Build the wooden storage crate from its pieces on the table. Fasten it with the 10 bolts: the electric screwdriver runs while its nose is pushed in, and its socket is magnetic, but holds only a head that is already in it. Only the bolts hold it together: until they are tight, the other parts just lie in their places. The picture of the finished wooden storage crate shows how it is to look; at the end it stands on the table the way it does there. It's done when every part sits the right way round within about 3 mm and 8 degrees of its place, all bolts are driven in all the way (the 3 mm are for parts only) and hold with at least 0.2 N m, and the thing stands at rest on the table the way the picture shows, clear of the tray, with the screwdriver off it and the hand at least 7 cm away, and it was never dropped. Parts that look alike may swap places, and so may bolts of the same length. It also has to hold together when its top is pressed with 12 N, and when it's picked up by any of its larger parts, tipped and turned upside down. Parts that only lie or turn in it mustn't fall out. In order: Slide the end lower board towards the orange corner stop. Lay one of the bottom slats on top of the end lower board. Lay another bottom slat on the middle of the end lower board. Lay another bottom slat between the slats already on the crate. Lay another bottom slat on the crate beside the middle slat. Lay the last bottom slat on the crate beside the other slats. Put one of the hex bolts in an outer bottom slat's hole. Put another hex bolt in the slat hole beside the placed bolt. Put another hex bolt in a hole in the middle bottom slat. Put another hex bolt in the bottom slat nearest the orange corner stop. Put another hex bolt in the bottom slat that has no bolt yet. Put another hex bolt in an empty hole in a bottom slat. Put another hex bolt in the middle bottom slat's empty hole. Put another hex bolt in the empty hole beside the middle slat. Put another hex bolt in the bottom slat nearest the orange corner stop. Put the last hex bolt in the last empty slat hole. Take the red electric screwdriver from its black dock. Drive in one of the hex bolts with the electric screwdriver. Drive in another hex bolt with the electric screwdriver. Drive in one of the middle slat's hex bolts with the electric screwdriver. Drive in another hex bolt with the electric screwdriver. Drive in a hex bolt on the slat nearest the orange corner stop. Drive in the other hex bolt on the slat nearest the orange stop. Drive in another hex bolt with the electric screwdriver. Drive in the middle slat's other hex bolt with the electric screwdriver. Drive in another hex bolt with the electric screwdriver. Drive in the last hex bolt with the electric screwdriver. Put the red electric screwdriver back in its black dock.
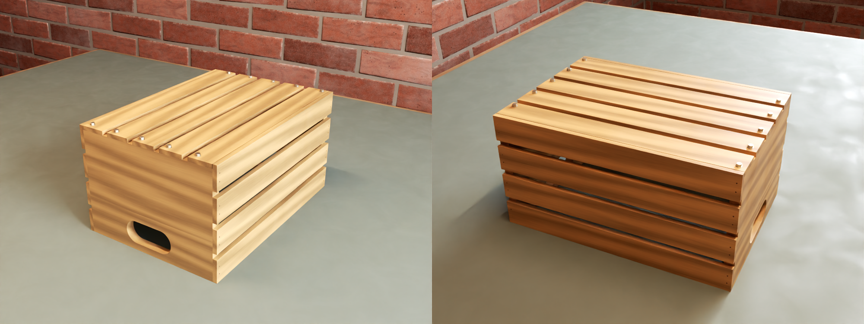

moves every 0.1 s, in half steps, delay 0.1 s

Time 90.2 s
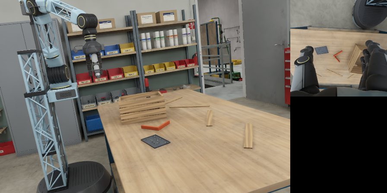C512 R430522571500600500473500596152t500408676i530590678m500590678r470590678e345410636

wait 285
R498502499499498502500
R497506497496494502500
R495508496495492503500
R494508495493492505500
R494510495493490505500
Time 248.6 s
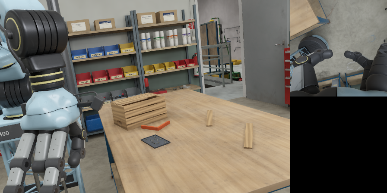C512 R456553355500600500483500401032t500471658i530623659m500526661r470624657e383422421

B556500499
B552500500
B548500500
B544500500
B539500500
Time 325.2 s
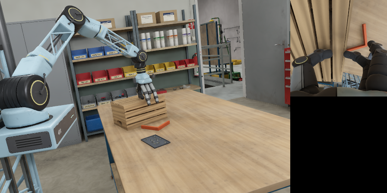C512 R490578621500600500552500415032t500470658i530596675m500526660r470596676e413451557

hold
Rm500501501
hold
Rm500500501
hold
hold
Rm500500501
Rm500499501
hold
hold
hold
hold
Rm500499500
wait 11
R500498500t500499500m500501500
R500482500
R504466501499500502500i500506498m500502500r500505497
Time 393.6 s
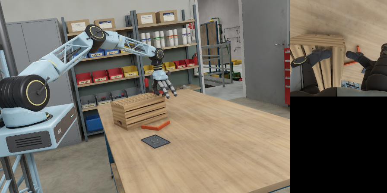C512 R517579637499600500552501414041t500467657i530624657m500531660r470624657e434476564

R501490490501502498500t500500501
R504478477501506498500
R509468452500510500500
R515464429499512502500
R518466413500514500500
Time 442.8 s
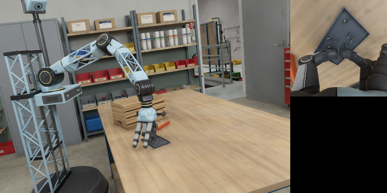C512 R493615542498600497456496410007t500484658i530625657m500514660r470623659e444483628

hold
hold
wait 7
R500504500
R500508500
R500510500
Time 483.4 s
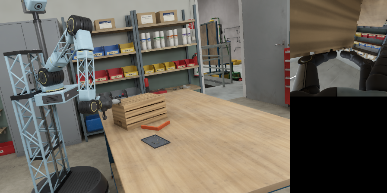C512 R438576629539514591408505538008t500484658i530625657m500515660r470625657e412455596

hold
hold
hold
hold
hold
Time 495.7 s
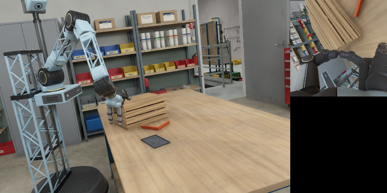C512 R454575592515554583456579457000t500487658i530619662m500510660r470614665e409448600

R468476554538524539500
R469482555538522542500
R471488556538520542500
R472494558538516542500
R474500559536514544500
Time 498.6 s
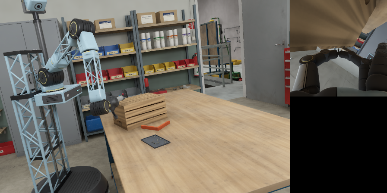C512 R442575621518511598407534513000t500487658i530619662m500510660r470614665e415460595

R499500502501510511500
R497500500501514514500
R499500502501516517500
R500500500502520520500
R502498501502520520500
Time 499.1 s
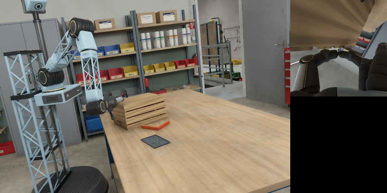C512 R443575621528513595406522525000t500487658i530619662m500510660r470614665e414458595

R500498500501518517500
R500500500501514514500
R503500500501508508500
R506498500500504506500
hold
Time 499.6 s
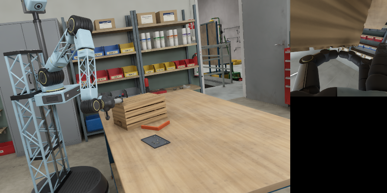C512 R443575621538516591408510537000t500487658i530619662m500510660r470614665e413455597

hold
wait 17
R500502500
R499506502
R499508502
R500506500
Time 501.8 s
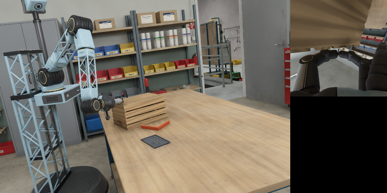C512 R443576621538516591408509537000t500487658i530619662m500510660r470614665e413456596

R500504500
hold
hold
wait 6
R500502500
R503504500
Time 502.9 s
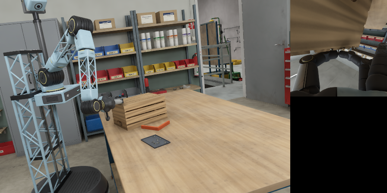C512 R443576621538516591408509537000t500487658i530619662m500510660r470614665e413456596

hold
hold
hold
hold
hold
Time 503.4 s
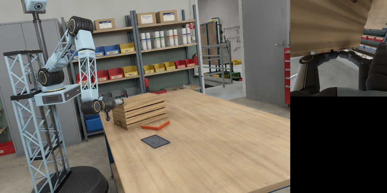C512 R444577621538516591408509537000t500487657i530619662m500509660r470614665e414457596

hold
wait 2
Rt500501500
Rt500501500m500499500
Rt500499500m500501500
hold
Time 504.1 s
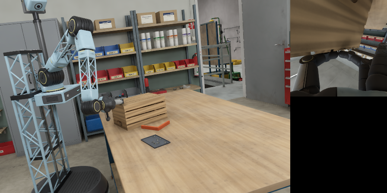C512 R444577621538516591408509537000t500487658i530619662m500510660r470614665e414457596

Rt500498500m500502500
Rt500496500i500502498m500505500r500503498
Rt500497500i500504497m500504500r500507495
Ri500505496r500508494
Rr500507494
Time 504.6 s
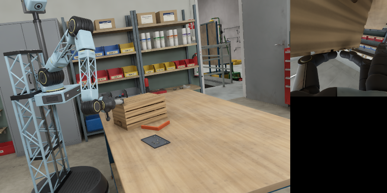C512 R444577621538516591408509537007t500483658i530621660m500514660r470620661e414457596

Ri500503497
Ri500502498r500503497
Ri500503497
Ri500504496
hold
Ri500505496
Ri500503497
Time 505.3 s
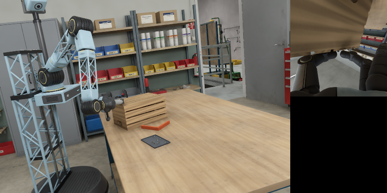C512 R444577621538516591408509537008t500483657i530621660m500514660r470624657e414457596

Ri500503497
hold
hold
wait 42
R498500499
R496490492494500492500
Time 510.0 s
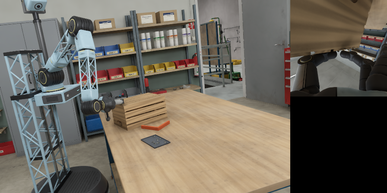C512 R444577621538516591408509537008t500483657i530625657m500514660r470624657e414457596

R496480483486498483500
R496474476479494472500
R502472470474490465500
R505476465468486460500
R510480464465486458500
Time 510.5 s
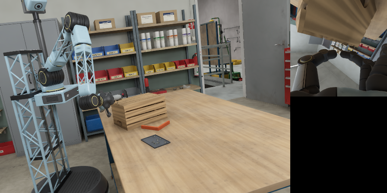C512 R444571614537524589412540526008t500483657i530625657m500514660r470624657e407448597

R513484466466484456500t500501500
R515488466466482456500
R519492469466480456500
R521494468465480458500e491484511
R519496469465480458500
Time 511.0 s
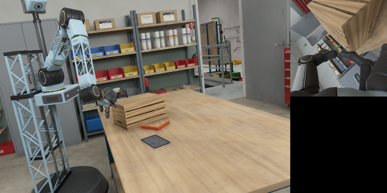C512 R448569606535536587432573498007t500484657i530625657m500514660r470624657e403443598

R520498470467478459500
R520500470467476459500
R523502470467474459500
R524502471468472460500
R523504472468472460500
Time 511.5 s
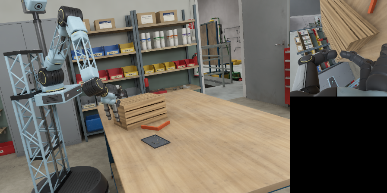C512 R454569596532549581474587457007t500484657i530625657m500514660r470624657e400440599

R523506472468472460500
R524506471468470463500
R526506472468468463500
R527508473468466463500
R525510474470464464500
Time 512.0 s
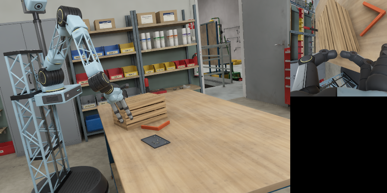C512 R461571588529561574520572433007t500484657i530625657m500514660r470624657e400440599

R526510475470464467500
R526512475470464467500e507504504
R525512477470462467500
R526512475472460468500
R526514475472460468500
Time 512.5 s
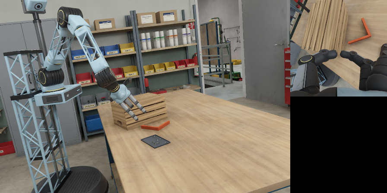C512 R468575582524571566563540434007t500484657i530625657m500514660r470624657e401442598

R526514475473458470500
R526514475473458470500
R529516475473456473500
R526516475473456473500
R526518478475454474500
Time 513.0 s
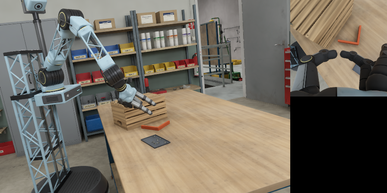C512 R475579575520580557592505461007t500484657i530625657m500514660r470624657e403445596

R525518477474454475500
R528520476475452477500
R528520479475452477500
R526524478475452479500e517518501
R526524478477450481500
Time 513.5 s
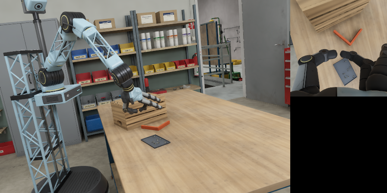C512 R482585568515587547598480506007t500484657i530625657m500514660r470624657e406449595

R526524478479448482500
R526526478479448482500
R525528479479448482500
R525528482479448485500
R525530479480448486500
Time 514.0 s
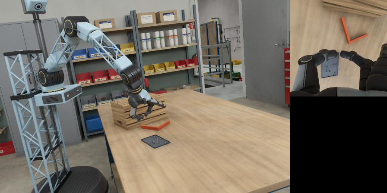C512 R489592562509593535578471556007t500484657i530625657m500514660r470624657e410456593

R525530482482446487500
R524534484481446489500
R524536484482446490500e525528505
R523538485484446491500
R520542485484446491500
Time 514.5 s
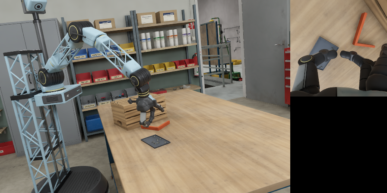C512 R495601557503597524537476590007t500484657i530625657m500514660r470624657e416464592

R515544489484450494500
R512542492487456497500
R509538495491464498500
R505532497494474498500
R501518498496486499500
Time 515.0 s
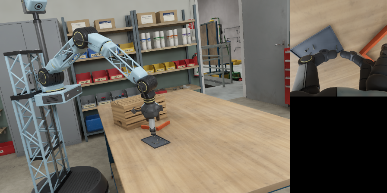C512 R498612555499599515499485599007t500484657i530625657m500514660r470624657e420472591

hold
hold
R499500502
hold
R500500500
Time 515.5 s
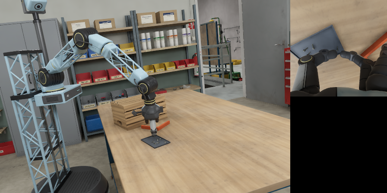C512 R498613555499599514497486599007t500484657i530625657m500514660r470624657e421473591

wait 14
R500502500
R500510500
R500516500
R501516498
R501514498
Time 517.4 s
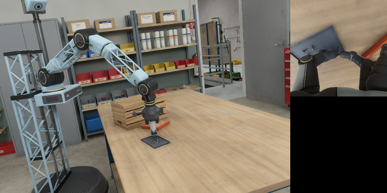C512 R498615555499599514498486599007t500484657i530625657m500514660r470624657e421475591

R500512500
R500508500
hold
Rt500499501
hold
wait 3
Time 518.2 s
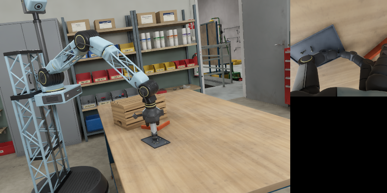C512 R498617555499599514498486599007t500484658i530625657m500514660r470624657e422476590

hold
Rt500502501m500497500
Rt500504500m500495500
Rt500504500m500495500
Rt500504500m500495500
Rt500504500m500496500
Rt500500499i500498502m500498498r500498502
Ri500495505r500496504
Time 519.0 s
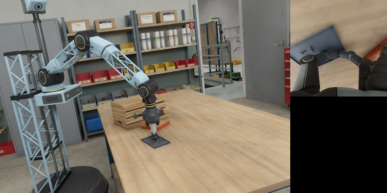C512 R498617555499599514498486599000t500488659i530625657m500510661r470624657e422476590

Ri500493506r500495504
Rm500498499r500494505
Ri500497502r500494505
Ri500497502
Ri500497502r500496503
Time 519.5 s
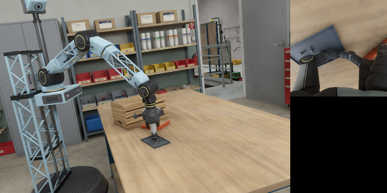C512 R498617555499599514497486599000t500487657i530618663m500510660r470618662e422476590

hold
hold
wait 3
R500494503496502502500
R501478508490510502500
R505460519483518504500
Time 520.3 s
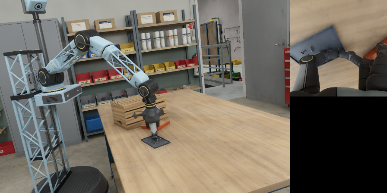C512 R498616555499599512500488599000t500487657i530615665m500510660r470616664e422473593

R509446533475526508500
R514440546469532508500
R518438557468534507500e527442614
R515440563466534506500e519448605
R517442567465534504500e514456598
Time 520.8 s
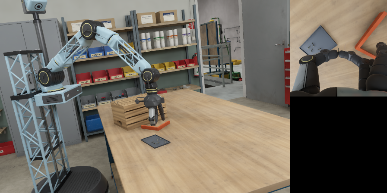C512 R501601567494599487528514595000t500487657i530615665m500510660r470615665e428458618

R519444571465534502500e513466597
R521448572464534499500e512474594
R520450569464534499500e512482588
R519454571463534498500e513490581
R519456574463532495500e512496576
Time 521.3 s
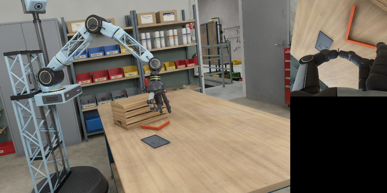C512 R506587584487591460556540573000t500486657i530615665m500510660r470615665e430451641

R521456575462532492500e514504580
R521458575459532489500
R521462575459530489500
R521462578459528487500e519530608
R523462579454528483500
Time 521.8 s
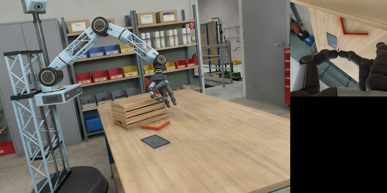C512 R511575603481574436577552537000t500486657i530615665m500509660r470615665e434454666

R521466580451528480500
R523470585453526479500
R521474580452524476500
R521480575451522474500
R522492573449520473500
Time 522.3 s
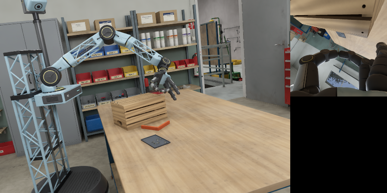C512 R517567623477547415592539497000t500486657i530615665m500509660r470615665e438469694

R519502568449516473500
R515514557452512473500
R511526543457508477500
R508536525464506480500
R504542511475504487500
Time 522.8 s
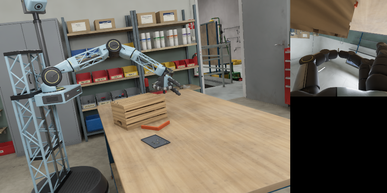C512 R521570637474517405596510476000t500486657i530615665m500509660r470615665e441495711

R500534503484502491500
R498518499
hold
hold
hold
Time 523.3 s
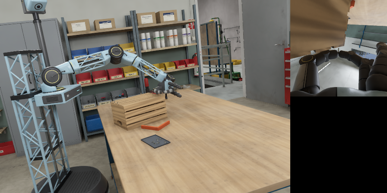C512 R521574637474511404597505474000t500486657i530615665m500509660r470615665e442503712

Rm500499500
hold
hold
Rt500502499
hold
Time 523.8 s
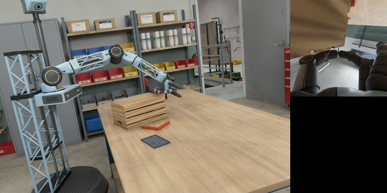C512 R521574637474511404597505475000t500487657i530615665m500509660r470615665e442503712

hold
hold
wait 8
R500502500
R502506501m500498499
R500508503
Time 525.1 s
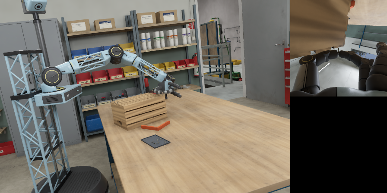C512 R521574637474511404597505475000t500487657i530615665m500510660r470615665e442503712

R499506502
R500504500
hold
hold
hold
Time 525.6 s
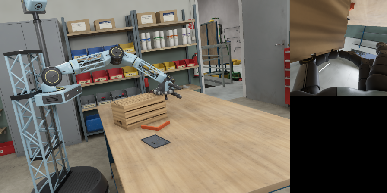C512 R521576637474511404597505475000t500487657i530615665m500510660r470615665e442504712

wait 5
R497502500
R497504500
hold
R500502500
hold
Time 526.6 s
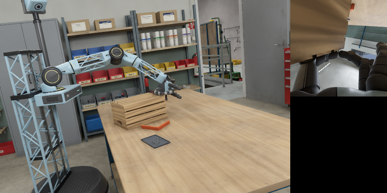C512 R521577637474511404597505475000t500487657i530615665m500510660r470615665e442504712

Rt500501500
hold
hold
hold
hold
